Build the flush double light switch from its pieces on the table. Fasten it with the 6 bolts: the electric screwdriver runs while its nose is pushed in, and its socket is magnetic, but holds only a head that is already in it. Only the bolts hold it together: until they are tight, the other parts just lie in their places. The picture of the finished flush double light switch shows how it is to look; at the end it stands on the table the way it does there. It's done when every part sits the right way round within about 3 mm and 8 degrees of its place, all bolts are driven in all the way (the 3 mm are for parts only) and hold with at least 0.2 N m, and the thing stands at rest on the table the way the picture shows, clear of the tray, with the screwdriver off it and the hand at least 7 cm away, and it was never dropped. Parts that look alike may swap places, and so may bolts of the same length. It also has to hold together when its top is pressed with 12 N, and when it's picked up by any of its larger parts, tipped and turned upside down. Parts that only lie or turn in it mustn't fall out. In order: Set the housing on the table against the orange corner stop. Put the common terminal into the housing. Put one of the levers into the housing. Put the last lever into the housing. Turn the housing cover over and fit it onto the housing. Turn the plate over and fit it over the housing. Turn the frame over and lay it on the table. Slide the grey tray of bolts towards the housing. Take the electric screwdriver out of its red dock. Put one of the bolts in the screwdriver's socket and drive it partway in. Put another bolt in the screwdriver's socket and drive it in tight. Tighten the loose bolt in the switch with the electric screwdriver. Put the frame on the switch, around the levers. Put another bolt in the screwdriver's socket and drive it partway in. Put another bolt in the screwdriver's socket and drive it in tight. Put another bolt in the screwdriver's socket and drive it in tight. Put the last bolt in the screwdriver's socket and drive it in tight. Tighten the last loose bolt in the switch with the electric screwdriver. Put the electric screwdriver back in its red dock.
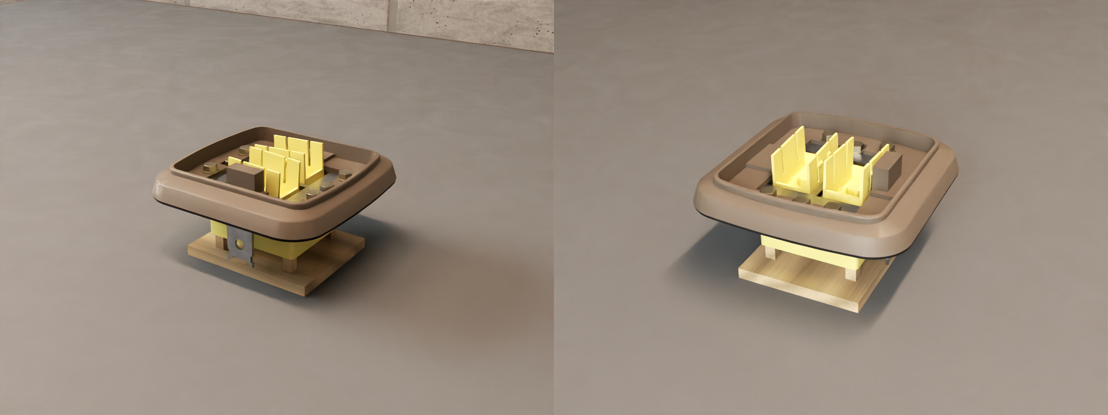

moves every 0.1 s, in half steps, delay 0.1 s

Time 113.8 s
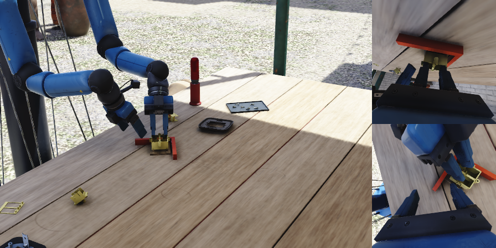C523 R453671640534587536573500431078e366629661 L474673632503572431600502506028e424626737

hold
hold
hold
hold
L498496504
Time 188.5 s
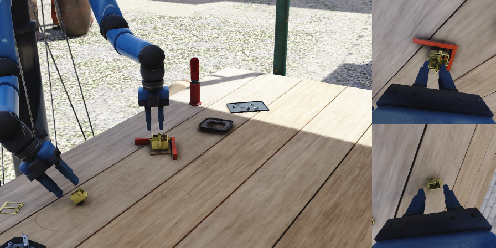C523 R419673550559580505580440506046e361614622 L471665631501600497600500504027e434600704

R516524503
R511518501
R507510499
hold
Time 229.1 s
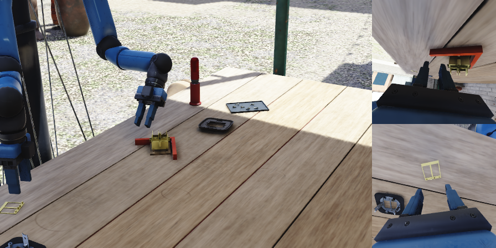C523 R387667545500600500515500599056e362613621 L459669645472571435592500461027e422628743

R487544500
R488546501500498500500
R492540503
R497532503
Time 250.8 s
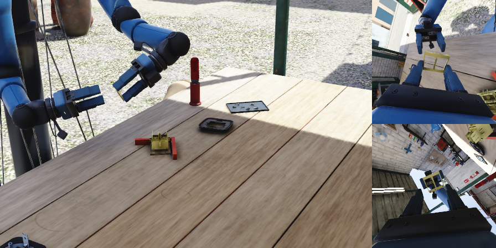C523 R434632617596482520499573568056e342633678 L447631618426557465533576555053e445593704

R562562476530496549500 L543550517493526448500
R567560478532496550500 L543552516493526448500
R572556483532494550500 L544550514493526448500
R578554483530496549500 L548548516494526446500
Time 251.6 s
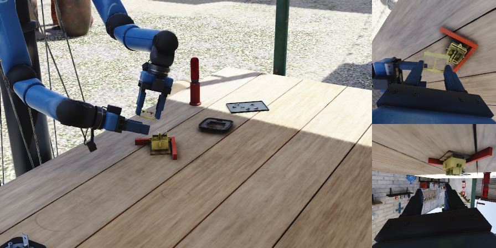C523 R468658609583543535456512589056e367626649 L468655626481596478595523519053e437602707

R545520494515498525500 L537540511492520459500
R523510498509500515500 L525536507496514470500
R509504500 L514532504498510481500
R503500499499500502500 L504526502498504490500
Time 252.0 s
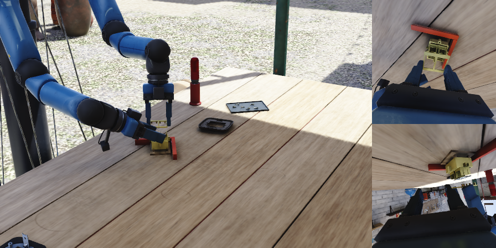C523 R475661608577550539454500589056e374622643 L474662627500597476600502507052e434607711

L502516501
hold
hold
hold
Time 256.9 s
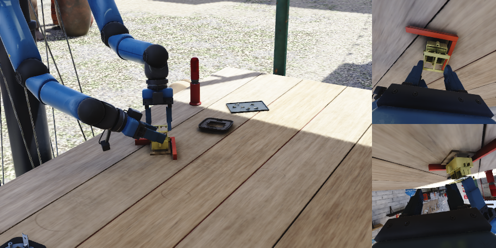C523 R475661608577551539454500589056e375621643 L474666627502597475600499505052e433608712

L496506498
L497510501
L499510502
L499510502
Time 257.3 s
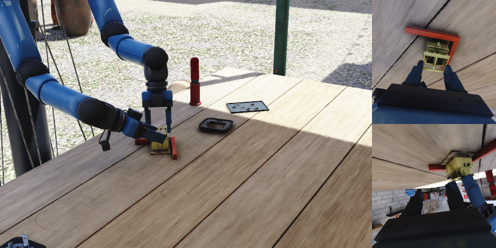C523 R475661608577551539454500589056e375621643 L474668627502597475600499505052e433608712

L500510500
L499512502
L500500500500500500500
L501500503
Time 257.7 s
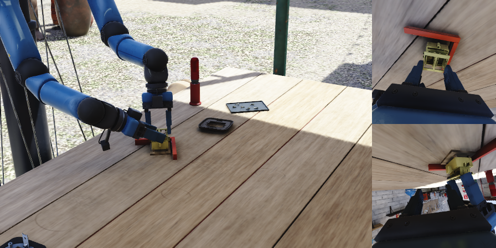C523 R475661608577551539454500589056e375621643 L474668627502597474600499505052e433608711

hold
hold
hold
hold
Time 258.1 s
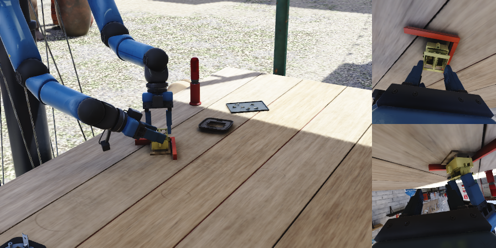C523 R475661608577551539455500589056e375621643 L474668627502597474600499505052e433608712

hold
L500500500
hold
hold
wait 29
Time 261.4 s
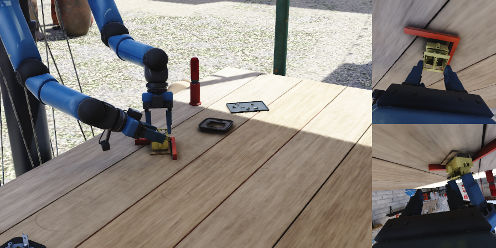C523 R475661608577551539454500589056e375621643 L474668627502597474600499505052e433608712

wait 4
L499500502
hold
hold
L500504500
L500506500
L499510502
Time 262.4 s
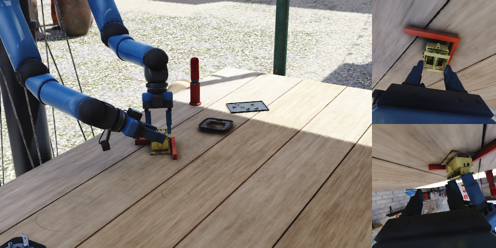C523 R475661608577551539454500589056e375621643 L474668627502597474600499505052e433608712

L500516500
L500500500
hold
hold
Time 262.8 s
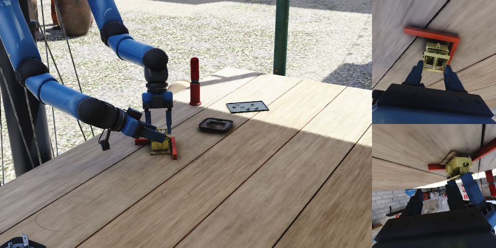C523 R475661608577551539455500589056e375621643 L474668627502597474600499505052e433608712

hold
hold
hold
hold
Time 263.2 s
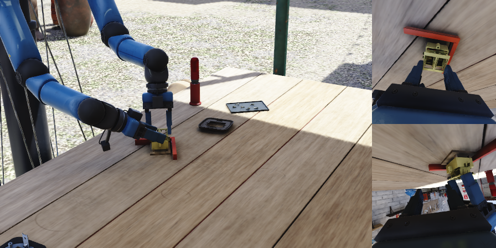C523 R475661608577551539454500589056e375621643 L474669627502597474600499505052e433608712

hold
hold
hold
hold
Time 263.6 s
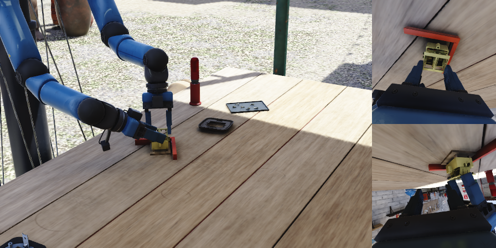C523 R475661608577551539455500589056e375621643 L474669627502597474600499505052e433608712

hold
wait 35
L499498502498500499500
hold
L500500500
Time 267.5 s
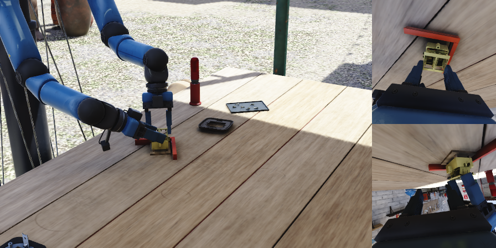C523 R475661608577551539455500589056e375621643 L474668627503596474600499505052e433609712

L501500498
L500502500
L500502500
hold
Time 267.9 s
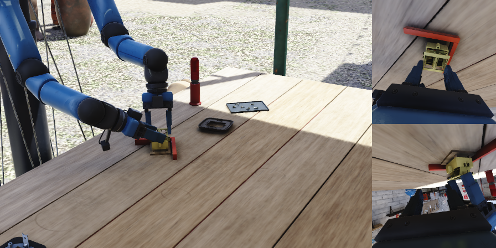C523 R475661608577551539454500589056e375621643 L474669627503596474600499505052e433609712

hold
L502500501
L501500503
hold
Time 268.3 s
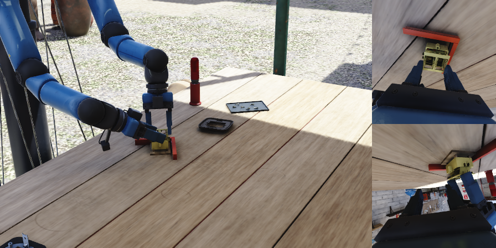C523 R475661608577551539455500589056e375621643 L474669627503596474600499505052e433609712

L498500504
L497502501
L498506499
L498510499
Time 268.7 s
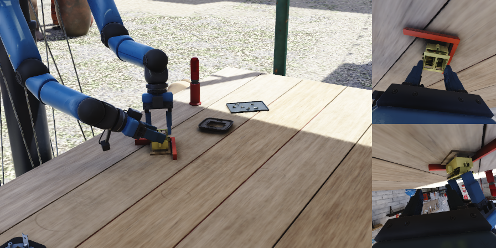C523 R475661608577551539454500589056e375621643 L474669628503596474600499505052e432609713

L499512502
L500500500500500500500
L499500502
hold
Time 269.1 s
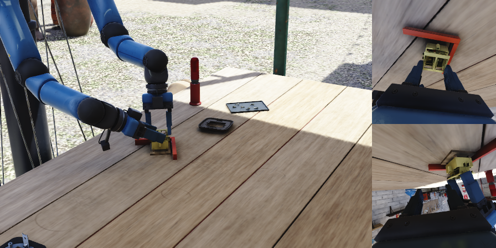C523 R475661608577551539455500589056e375621643 L474669627503596473600499506052e432609713

hold
hold
hold
hold
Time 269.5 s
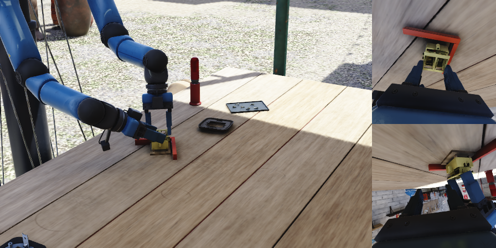C523 R475661608577551539454500589056e375621643 L474669627503596473600499506052e432609713

hold
hold
hold
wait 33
L501500503
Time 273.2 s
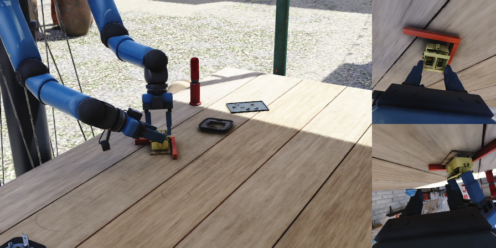C523 R475661608577551539455500589056e375621643 L474669627503596473600499506052e432609713

hold
hold
L500502500
hold
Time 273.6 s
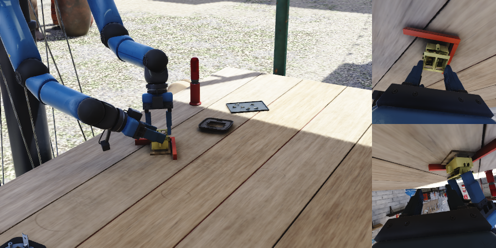C523 R475661608577551539455500589056e375621643 L474669628503596473600499506052e432609713

L501504498
hold
hold
hold
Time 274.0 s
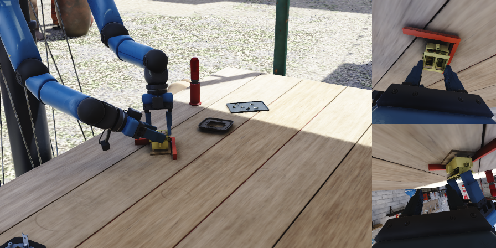C523 R475661608577551539454500589056e375621643 L474670627503596473600499506052e433609712

L501504503
hold
L500504504
L498504504502500501500
hold
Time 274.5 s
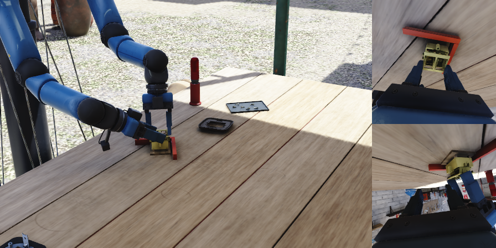C523 R475661608577551539455500589056e375621643 L474669627502596473600499506052e432609713

L499506502
L499508502
L499512502
L498516504
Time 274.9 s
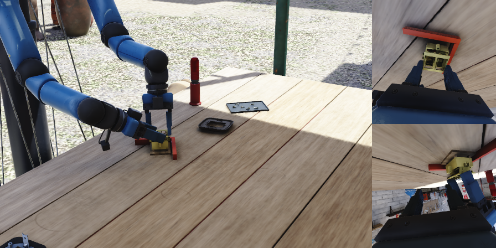C523 R475661608577551539454500589056e375621643 L474670627502596473600499506052e433609713

L500500500500500500500
L499500502
hold
hold
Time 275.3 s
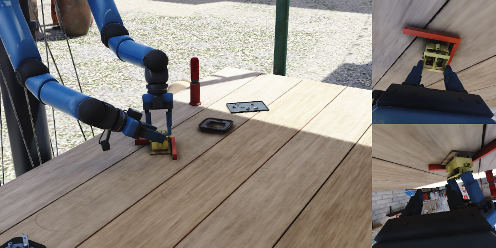C523 R475661608577551539454500589056e375621643 L474670627502596472600499506052e432609713

hold
hold
hold
hold
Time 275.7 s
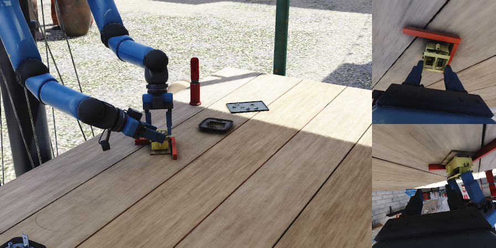C523 R475661608577551539454500589056e375621643 L474669627502596472600499506052e432609713

hold
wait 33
L497502501503500499500
hold
L499502502
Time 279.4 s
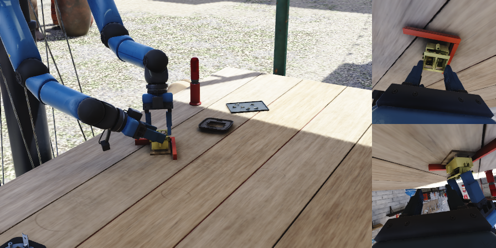C523 R475661608577551539454500589056e375621643 L474669627503596473600499506052e432609713

hold
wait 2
L501504503
hold
hold
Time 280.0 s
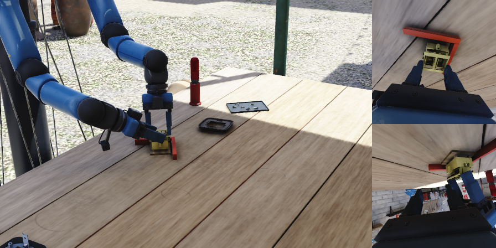C523 R475661608577551539455500589056e375621643 L474669627503596473600499506052e432609713

L499504502
hold
L497504501
hold
L498504499
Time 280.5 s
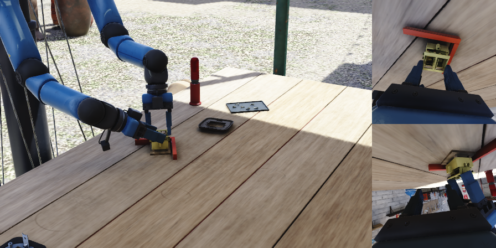C523 R475661608577551539454500589056e375621643 L474670627503596473600499506052e432609713

L500506500
hold
L500510500
L502514501
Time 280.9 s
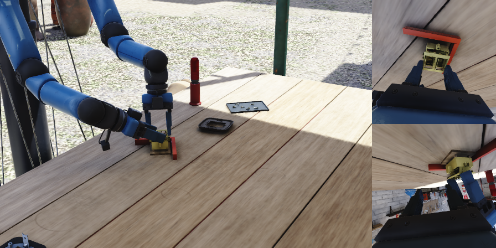C523 R475661608577551539454500589056e375621643 L474670627503596473600499506052e432609712

L501518503
L500500500
hold
hold
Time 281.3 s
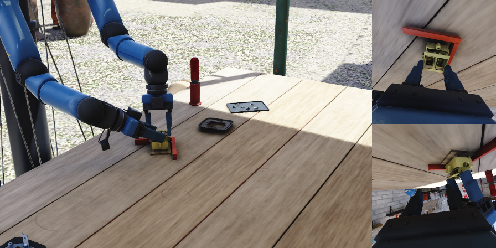C523 R474661608577551539455500589056e375621643 L474669627503596473600499506052e433609712

hold
hold
hold
hold
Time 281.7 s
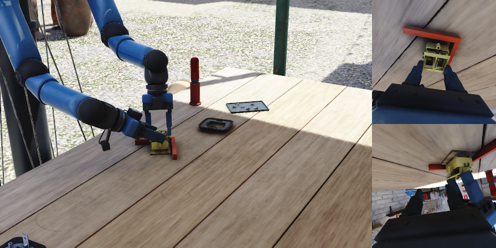C523 R475661608577551539454500589056e375621643 L474670627503596473600499506052e433609712

hold
hold
hold
hold
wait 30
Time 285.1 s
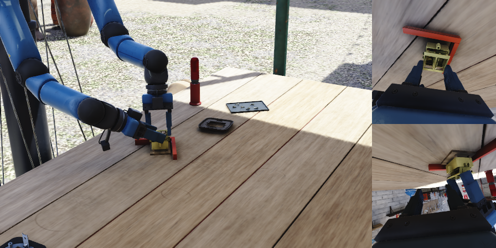C523 R475661608577551539455500589056e375621643 L474670627503596473600499506052e433609712

hold
L501502503
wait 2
L501502503
L500502504
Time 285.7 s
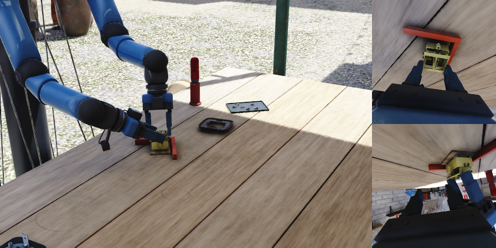C523 R475661608577551539455500589056e375621643 L474670627503596473600499506052e433609712

hold
L500504504
hold
hold
L499504502
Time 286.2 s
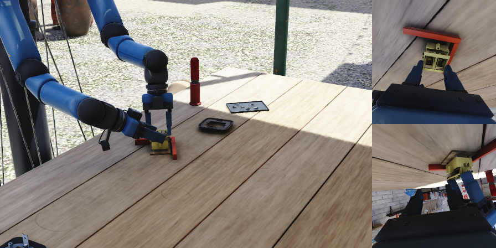C523 R475661608577551539455500589056e375621643 L474669627503596473600499506052e432609713

hold
L502504501
hold
L503504503
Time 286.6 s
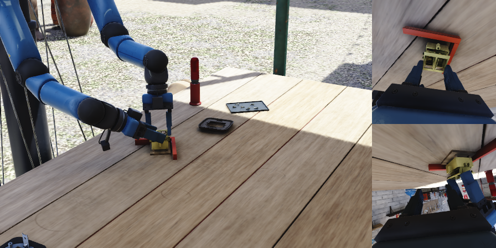C523 R475661608577551539454500589056e375621643 L474670627503596473600499506052e433609712

L503506503
L503508503
L502510505
L502514505
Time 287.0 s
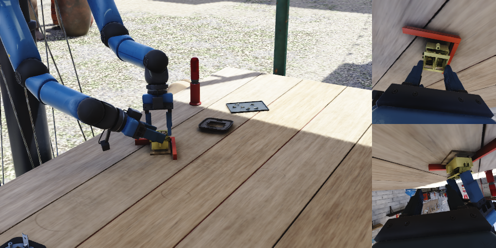C523 R475661608577551539455500589056e375621643 L474670627502596472600499506052e433609712

L500518504
L502500501500500500500
hold
hold
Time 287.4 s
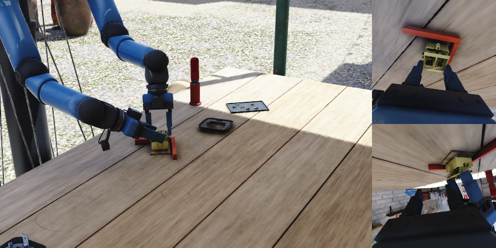C523 R475661608577551539454500589056e375621643 L474670627502596472600499506052e433609713

hold
hold
hold
hold
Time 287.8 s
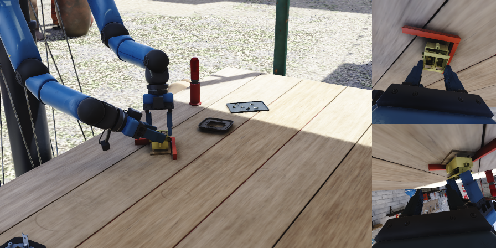C523 R475661608577551539454500589056e375621643 L474670627502596472600499506052e433609713

hold
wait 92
L498500499
hold
L497498497
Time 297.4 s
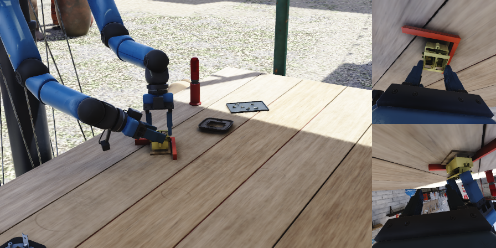C523 R475661608577551539454500589056e375621643 L474670627503596472600499506052e433609713

L498498495
hold
L500500496
hold
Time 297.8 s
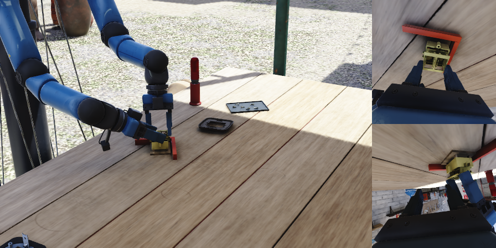C523 R475661608577551539455500589056e375621643 L474670626502596472600499506052e433608712

hold
L500502500
L500504500
hold
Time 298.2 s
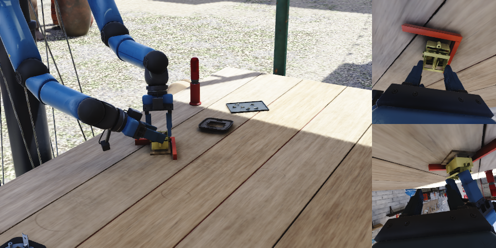C523 R475661608577551539455500589056e375621643 L474670626502596472600499506052e433608712

hold
hold
L500500500
hold
hold
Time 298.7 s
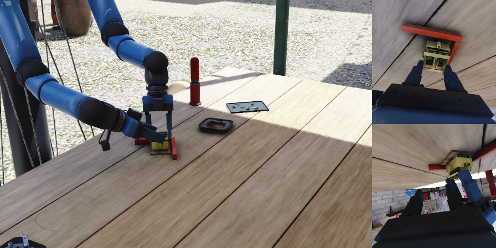C523 R475661608577551539454500589056e375621643 L474670626502596472600499506052e433608712

hold
hold
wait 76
L499500502
L500498504
